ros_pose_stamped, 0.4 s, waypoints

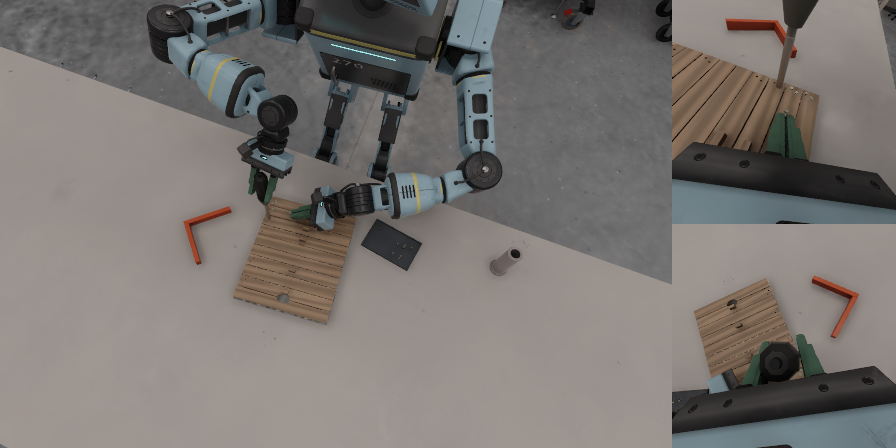R 575 -143 939, 54 -10 -83, -18 -98 0, 35. L 537 -72 794, 15 -81 -57, -98 -18 0, 2. Base. Camera 1010 138 1811, -42 -8 -90, -28 96 5
right_pose: {position: {x: 0.5747, y: -0.1430, z: 0.9390}, orientation: {x: 0.954, y: -0.084, z: 0.288, w: 0.025}}
right_gripper: {position: 0.0350}
left_pose: {position: {x: 0.5371, y: -0.0720, z: 0.7936}, orientation: {x: 0.679, y: -0.569, z: 0.357, w: 0.296}}
left_gripper: {position: 0.0016}
base: {forward: 0.0000, left: 0.0000, turn_left: 0.000}

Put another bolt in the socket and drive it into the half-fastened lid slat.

right_pose: {position: {x: 0.5747, y: -0.1431, z: 0.9362}, orientation: {x: 0.954, y: -0.085, z: 0.286, w: 0.025}}
right_gripper: {position: 0.0001}
left_pose: {position: {x: 0.5372, y: -0.0718, z: 0.7917}, orientation: {x: 0.680, y: -0.570, z: 0.355, w: 0.296}}
left_gripper: {position: 0.0004}
base: {forward: 0.0001, left: 0.0002, turn_left: 0.000}
